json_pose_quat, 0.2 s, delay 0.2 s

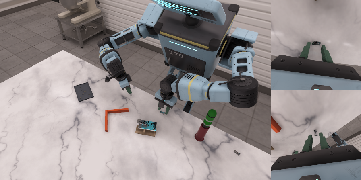R 406 -195 48, -27 22 -94, -64 -77 0, 24. L 395 43 20, 0 0 -100, -6 -100 0, 37. Base. Camera 990 261 798, -58 -40 -71, -58 81 1
{"right": {"position": [0.406, -0.195, 0.048], "rotation": [0.058, -0.925, 0.337, 0.165], "gripper": 0.024}, "left": {"position": [0.395, 0.043, 0.020], "rotation": [0.001, 1.000, -0.031, -0.001], "gripper": 0.037}, "base": [0.000, 0.000, 0.000]}

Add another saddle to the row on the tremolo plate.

{"right": {"position": [0.406, -0.195, 0.049], "rotation": [0.059, -0.925, 0.337, 0.163]}, "left": {"position": [0.399, 0.043, 0.014], "rotation": [0.002, 0.999, -0.035, 0.001]}}
